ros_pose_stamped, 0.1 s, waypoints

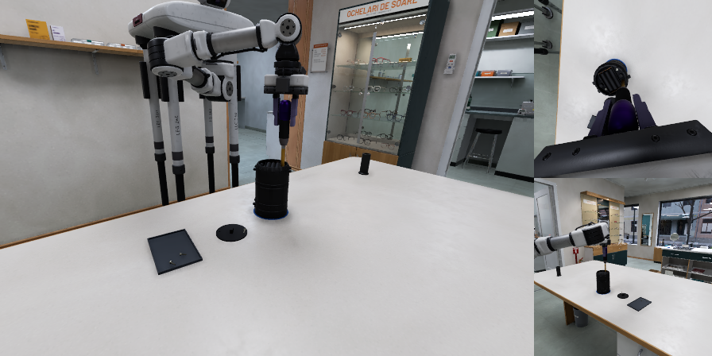R 735 -80 293, 1 0 -100, 86 50 1, 35. Base. Camera 1242 -581 377, -71 62 -34, 65 76 3
pose: {position: {x: 0.7351, y: -0.0797, z: 0.2927}, orientation: {x: 0.498, y: 0.867, z: 0.004, w: 0.001}}
gripper: {position: 0.0351}
base: {forward: 0.0000, left: 0.0000, turn_left: 0.000}

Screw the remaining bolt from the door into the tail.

pose: {position: {x: 0.7357, y: -0.0827, z: 0.3115}, orientation: {x: 0.498, y: 0.867, z: 0.003, w: 0.000}}
gripper: {position: 0.0005}
base: {forward: 0.0000, left: 0.0007, turn_left: 0.000}
